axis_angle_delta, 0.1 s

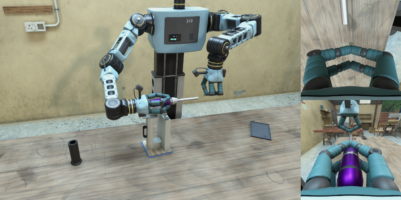R 523 -196 265, 1 100 4, 100 -1 0, 0, tips 20 -7 130, 19 5 131, -19 8 129, -19 -9 129. L 519 -1 265, -1 -2 -100, -100 7 1, 0, tips 19 4 108, 19 -5 108, -19 -6 108, -19 5 108. Base. Camera 1326 -447 709, -87 19 -46, 22 98 0

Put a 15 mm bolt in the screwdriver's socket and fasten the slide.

right position: 0.0 0.0 0.1; thumb: -0.1 0.8 -0.4; index: 0.0 -1.5 -0.8; middle: 0.0 -1.0 -0.5; ring: 0.0 1.2 -0.5
left position: 0.2 -1.1 0.1; rotation: -0.01 -0.11 0.99 4.0; thumb: 0.0 -0.5 -0.4; index: 0.0 0.7 -0.5; middle: 0.0 0.7 -0.5; ring: 0.0 -0.7 -0.5
